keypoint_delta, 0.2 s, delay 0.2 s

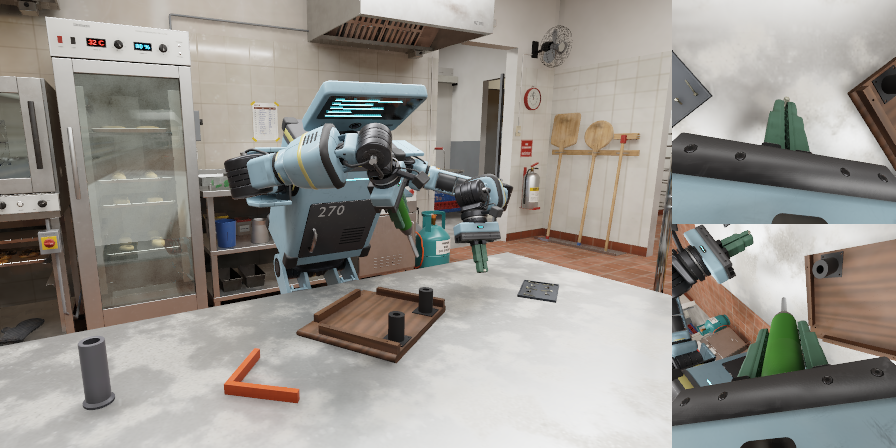R 148 166 953, 35 77 54, -34 64 -69, 34. L 385 330 1080, 5 91 -42, -99 -2 -17, 2. Base. Camera 421, 0 19 98, 100 1 0

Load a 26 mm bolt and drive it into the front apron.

R500499500496506493503494507 L443497516447476473455477455 B500500500
